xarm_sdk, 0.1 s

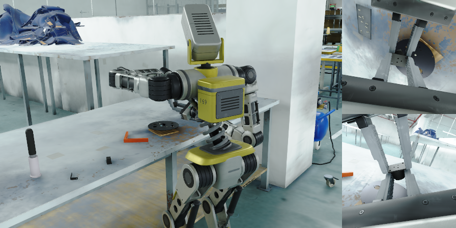R 465 -95 157, 93 35 8, 27 -83 48, 23. L 463 -83 180, 30 -40 -86, -27 83 -48, 30. Base. Camera -1167 860 649, 84 -47 -27, -50 -87 -3
right.set_servo_cartesian([465.3, -95.1, 157.2, 80.9, -60.8, 118.4])
right.set_gripper_position(175)
left.set_servo_cartesian([462.7, -82.7, 180.0, -150.8, 8.3, -157.5])
left.set_gripper_position(235)
base.move(0.0, 0.0, 0.0)

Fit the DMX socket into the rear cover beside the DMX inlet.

right.set_servo_cartesian([465.3, -94.9, 157.3, 80.9, -60.8, 118.4])
right.set_gripper_position(314)
left.set_servo_cartesian([462.7, -82.7, 180.2, -150.9, 8.2, -157.4])
left.set_gripper_position(0)
